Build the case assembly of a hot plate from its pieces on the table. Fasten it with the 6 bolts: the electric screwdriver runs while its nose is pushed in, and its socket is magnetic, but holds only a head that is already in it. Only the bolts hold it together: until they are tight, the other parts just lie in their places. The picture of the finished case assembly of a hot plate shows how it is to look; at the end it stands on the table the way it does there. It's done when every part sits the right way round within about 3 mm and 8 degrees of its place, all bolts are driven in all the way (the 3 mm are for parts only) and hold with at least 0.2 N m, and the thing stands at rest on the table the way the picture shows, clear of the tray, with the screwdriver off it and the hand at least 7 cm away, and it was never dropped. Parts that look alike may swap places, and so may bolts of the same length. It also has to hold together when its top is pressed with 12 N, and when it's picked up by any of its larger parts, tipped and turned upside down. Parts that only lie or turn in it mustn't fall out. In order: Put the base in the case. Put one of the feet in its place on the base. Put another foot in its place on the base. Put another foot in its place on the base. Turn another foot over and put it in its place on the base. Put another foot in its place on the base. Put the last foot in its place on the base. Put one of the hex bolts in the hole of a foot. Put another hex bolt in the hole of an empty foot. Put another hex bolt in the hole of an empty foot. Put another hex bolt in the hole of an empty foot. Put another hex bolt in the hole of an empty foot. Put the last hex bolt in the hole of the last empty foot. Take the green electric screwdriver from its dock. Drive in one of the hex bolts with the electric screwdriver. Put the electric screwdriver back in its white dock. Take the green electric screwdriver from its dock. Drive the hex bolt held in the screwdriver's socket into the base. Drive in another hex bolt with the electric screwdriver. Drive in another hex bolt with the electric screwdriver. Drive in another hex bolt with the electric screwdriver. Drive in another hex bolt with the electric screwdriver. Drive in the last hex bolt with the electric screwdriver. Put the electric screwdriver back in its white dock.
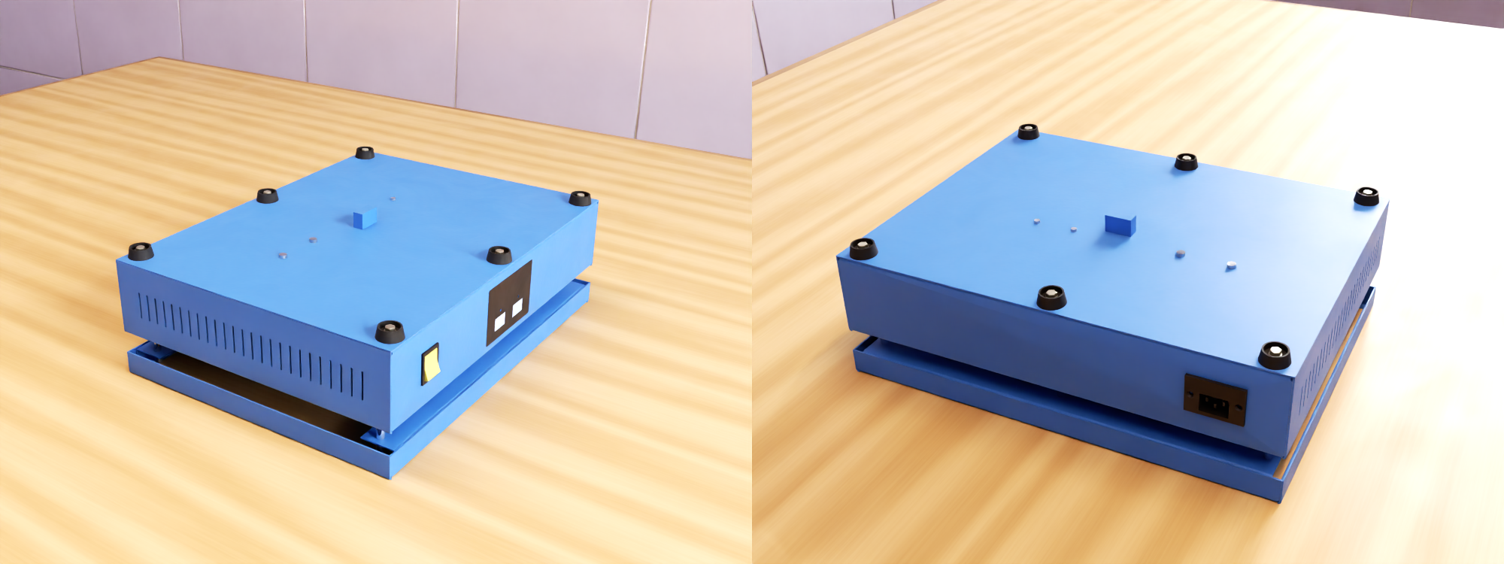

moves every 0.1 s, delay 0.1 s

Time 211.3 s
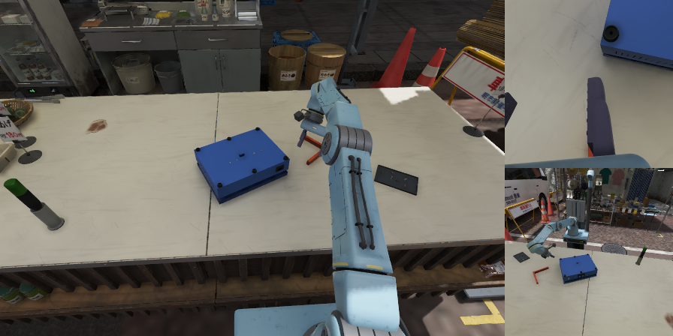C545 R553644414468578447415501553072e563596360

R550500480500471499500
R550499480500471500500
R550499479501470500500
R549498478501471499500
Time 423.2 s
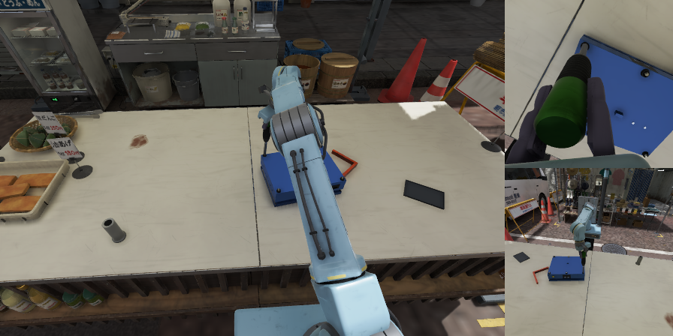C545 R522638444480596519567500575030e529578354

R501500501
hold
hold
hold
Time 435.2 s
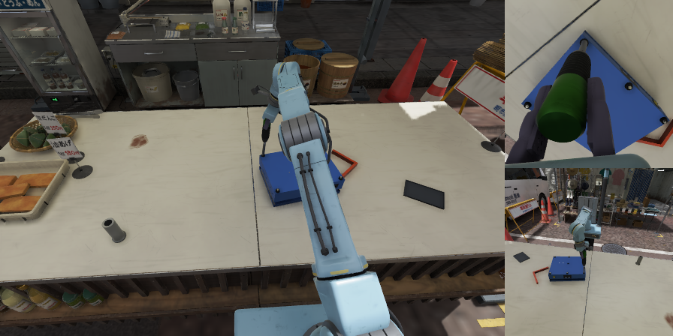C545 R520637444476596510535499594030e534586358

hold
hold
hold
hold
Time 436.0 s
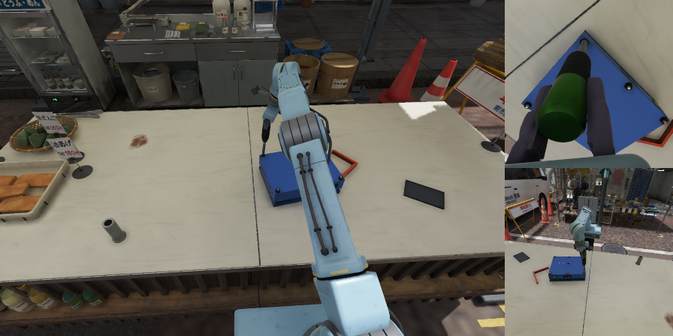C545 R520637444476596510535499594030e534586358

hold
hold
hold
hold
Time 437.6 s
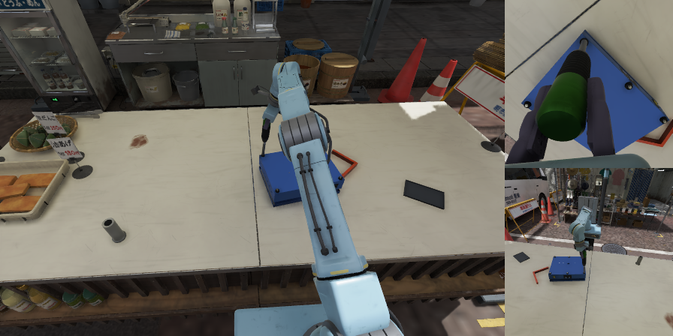C545 R520637444476596510535499594030e534586358

hold
hold
hold
hold
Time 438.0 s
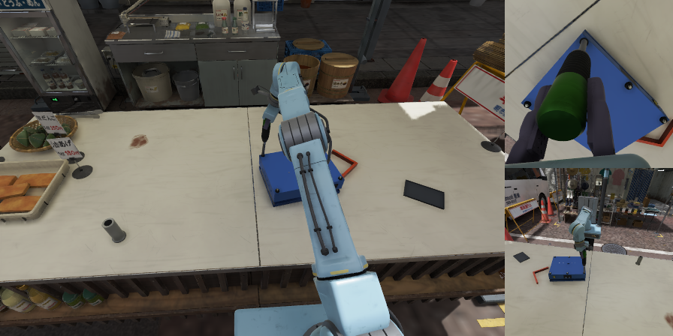C545 R520637444476596510535499594030e534586358

hold
hold
hold
hold
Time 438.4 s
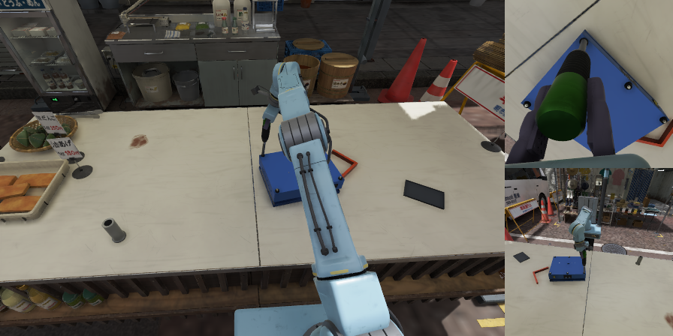C545 R520637444476596511535498594030e534586358

hold
hold
hold
hold
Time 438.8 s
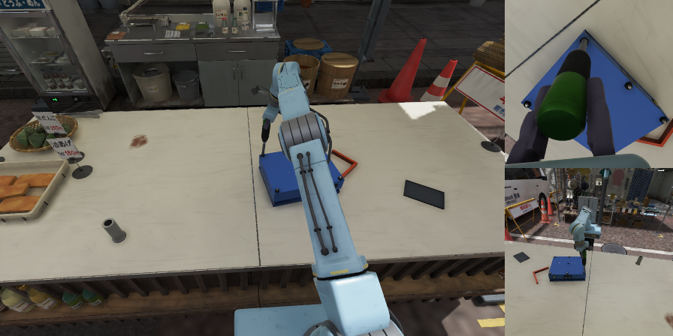C545 R520637444476596511535499594030e534586358

hold
hold
hold
hold
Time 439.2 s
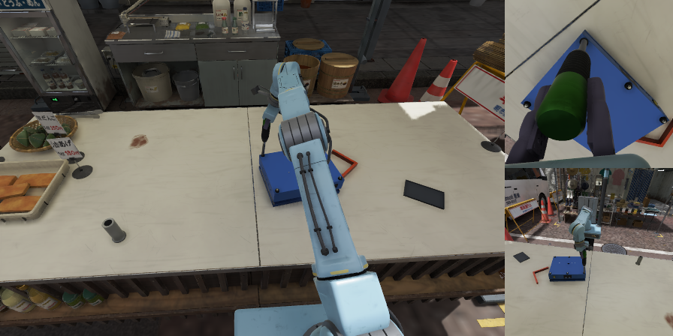C545 R520637444476596511535499594030e534586358

hold
hold
hold
hold
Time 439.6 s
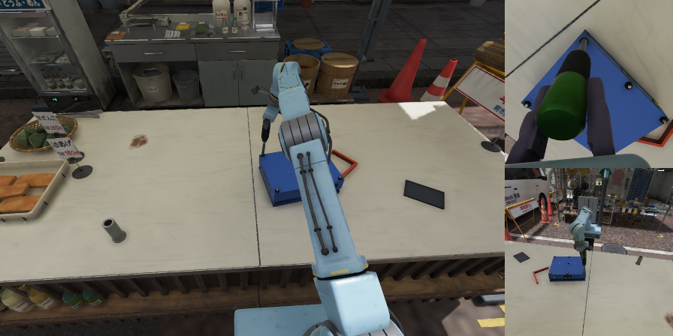C545 R520637444476596510535499594030e534586358

hold
hold
hold
hold
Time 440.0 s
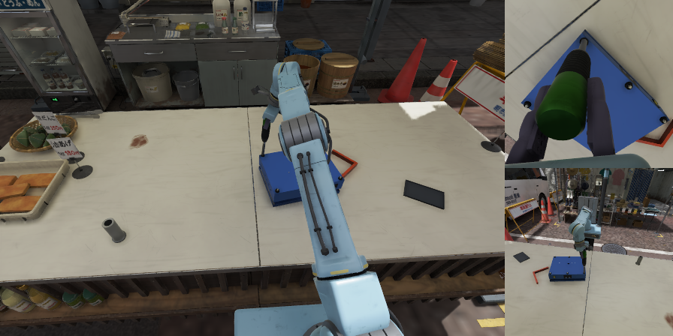C545 R520637444476596510535499594030e534586358

hold
hold
hold
hold
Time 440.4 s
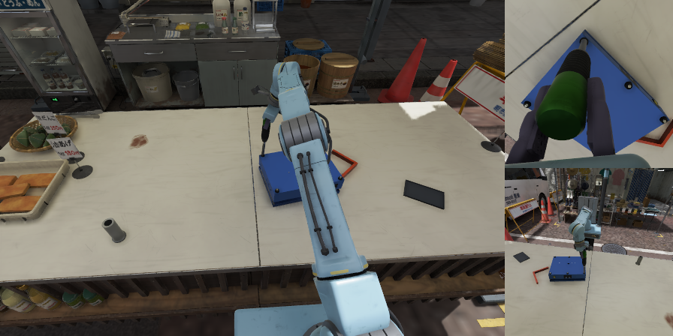C545 R520637444476596510535499594030e534586358

hold
hold
hold
hold
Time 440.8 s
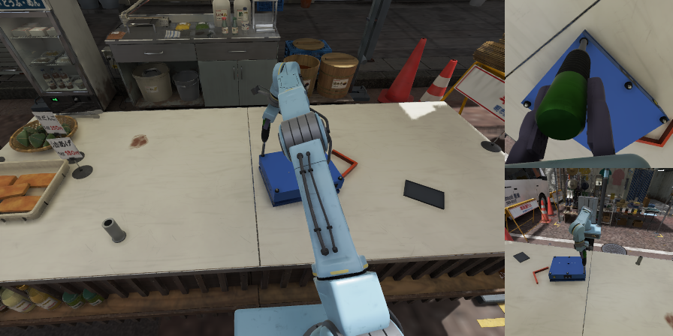C545 R520637444476596510535499594030e534586358

hold
hold
hold
hold
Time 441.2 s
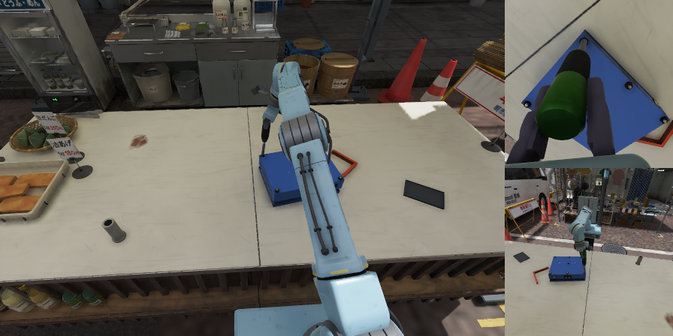C545 R520637444476596510535499594030e534586358

hold
hold
hold
hold
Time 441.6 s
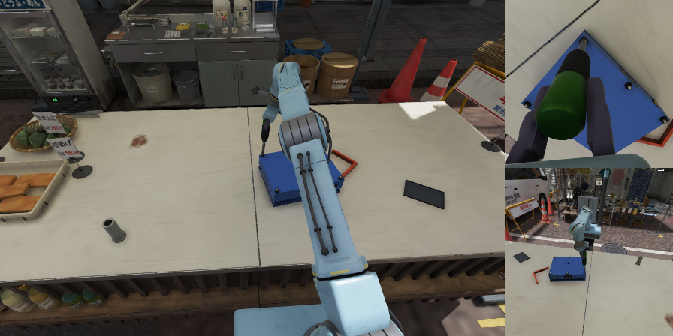C545 R520637444475596510535499594030e534586358

hold
hold
hold
hold
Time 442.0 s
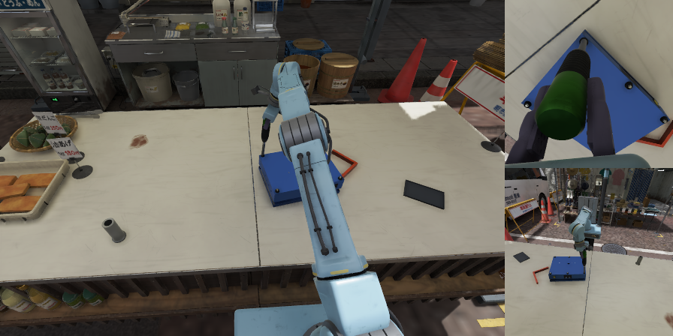C545 R520637444475596510535499594030e534586358

hold
R501502503
R501503503
R501505503
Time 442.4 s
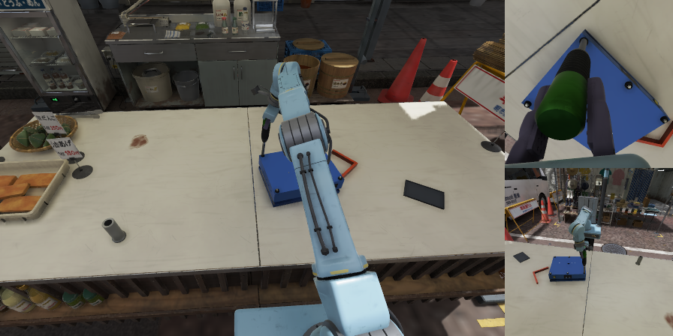C545 R520637444476596510535499594030e534586358

R502505503
R501505502501500498500
R499504501500500498500
R498505502499501498500
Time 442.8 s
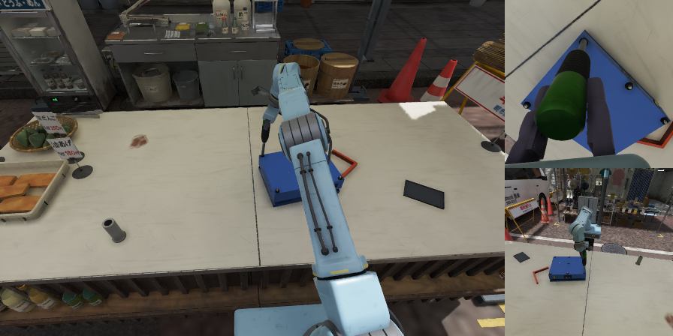C545 R520638444476597510534499594030e534586358

R498506502499501498500
R498506502499500498500
R498506502499500498500
R498506502499501498500
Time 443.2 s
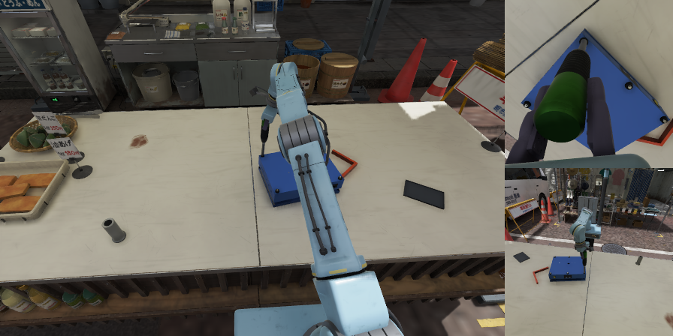C545 R519638445478597509534499594030e533590359

R498507503498502498500
R498506503
R498507503499501498500
R498506502
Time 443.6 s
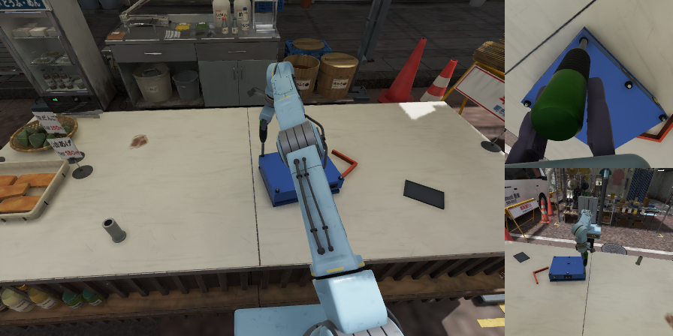C545 R518639445481598508534499594030e534595360

R498508502499502499500
R498507502499501499500
hold
hold
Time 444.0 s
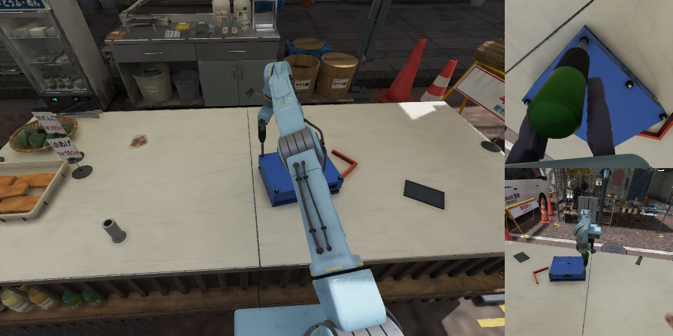C545 R517639445483598506534500594030e536601362

hold
hold
hold
hold
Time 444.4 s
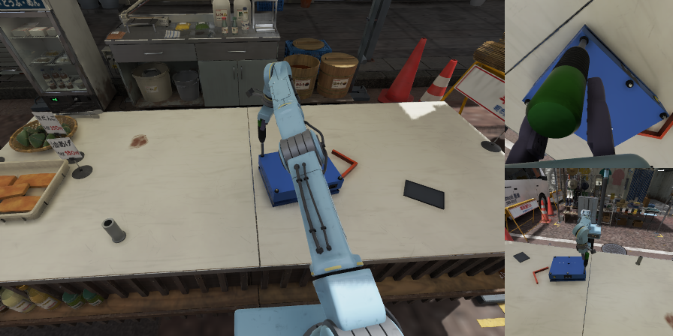C545 R517639445483598506535500594030e536601362

R499506501
R499505501
hold
hold
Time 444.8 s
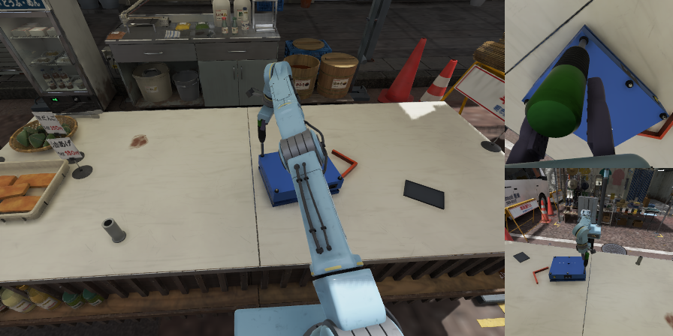C545 R517639445483598506535500594030e536601362

hold
hold
hold
hold
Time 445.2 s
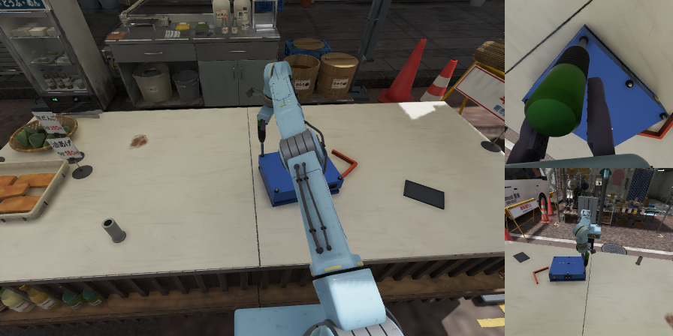C545 R517639445483598506535500594030e536601362

hold
hold
hold
hold
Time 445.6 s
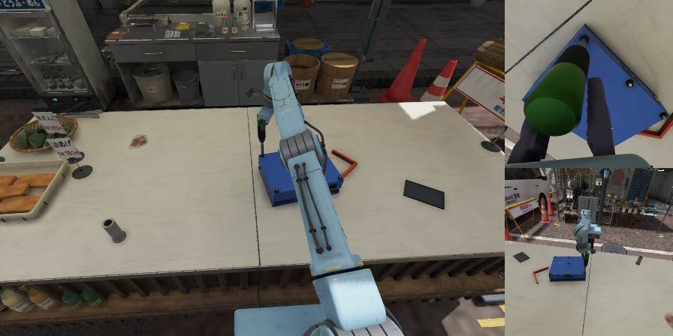C545 R518639445483598506535500594029e536601362

hold
hold
hold
hold
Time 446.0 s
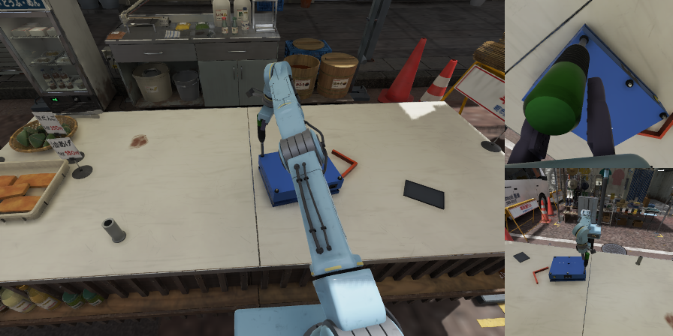C545 R518640445484598506535500594029e536601362

hold
hold
hold
hold
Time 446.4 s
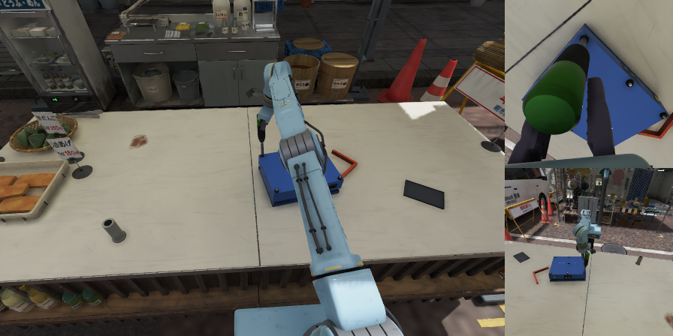C545 R518640445484598506535500594029e536601362

hold
hold
hold
hold
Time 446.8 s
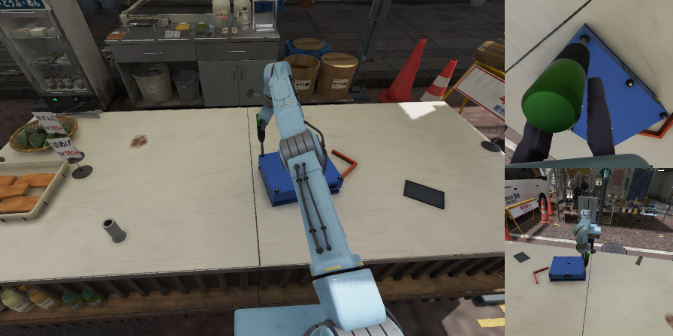C545 R518640445484598506535500594026e536601362

hold
hold
hold
hold
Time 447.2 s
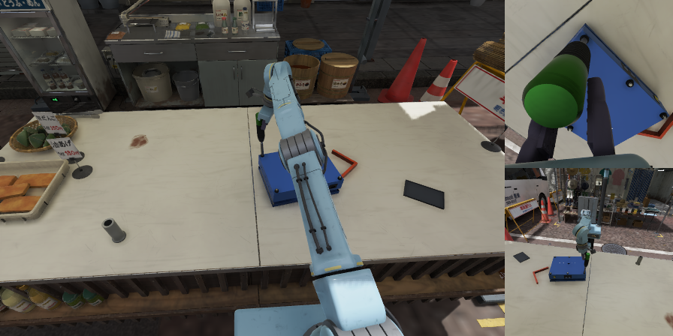C545 R518640445484598506535500594024e536601362

hold
R498505502
Re500504501
hold
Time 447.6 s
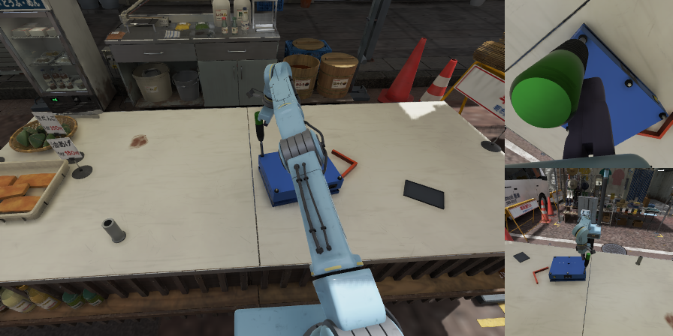C545 R518640445484598506535500594000e536601362

R497502501
hold
hold
hold
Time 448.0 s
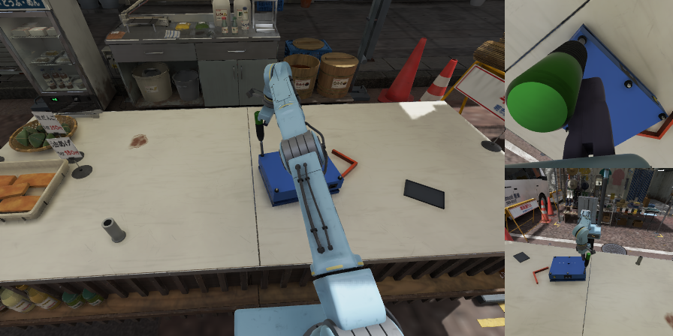C545 R518640445484598507535499594000e536602362

hold
hold
hold
hold
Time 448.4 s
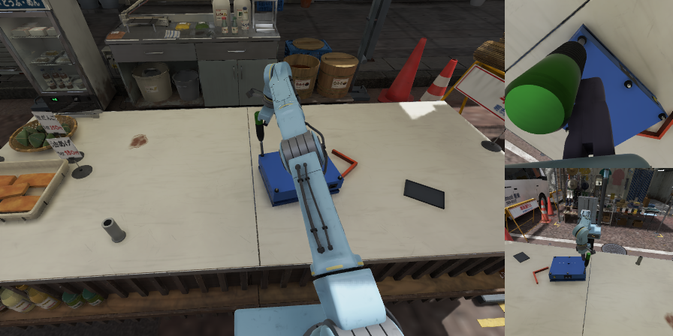C545 R518640445484598507535499594000e536602362

hold
hold
hold
hold
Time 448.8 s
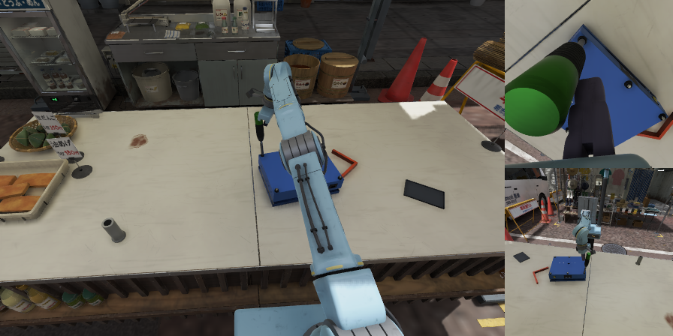C545 R518640445484598507535499594000e536602362

hold
hold
hold
hold
